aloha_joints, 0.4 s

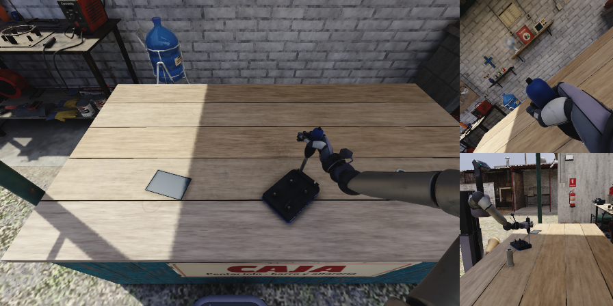R joints 119 54 14 98 -72 50 93, 586 -231 207, 51 86 2, 86 -51 -7, 0, tips 12 40 101, 17 37 103, 4 39 102, -10 41 100. Torso joints 754. Base. Head 0 50. Camera 127 -2 663, 64 0 -76, 0 -100 0
[2.075, 0.951, 0.244, 1.707, -1.254, 0.877, 1.615, 0.00, 0.012, 0.040, 0.101, 0.017, 0.037, 0.103, 0.004, 0.039, 0.102, -0.010, 0.041, 0.100, 0.754, 0.000, 0.000, 0.000, -0.001, 0.871]

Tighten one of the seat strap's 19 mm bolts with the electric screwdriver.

[2.082, 0.953, 0.242, 1.713, -1.253, 0.875, 1.613, 0.00, 0.024, 0.063, 0.088, 0.015, 0.015, 0.087, 0.004, 0.034, 0.099, -0.010, 0.041, 0.100, 0.754, 0.000, 0.000, 0.000, 0.000, 0.871]
